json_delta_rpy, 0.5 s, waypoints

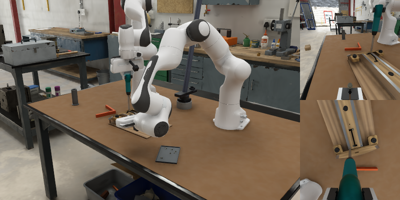R 380 -115 263, 0 0 -100, 98 -21 0, 35. L 571 119 136, -26 -96 -15, -97 26 0, 2. Camera 1456 1135 686, -67 -67 -33, -70 71 -1

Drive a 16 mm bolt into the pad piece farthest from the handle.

{"right": {"position": {"x": 8.6, "y": 7.4, "z": 63.4}, "grip": 0.00}, "left": {"position": {"x": -0.2, "y": 0.2, "z": -0.3}, "grip": 0.00}}
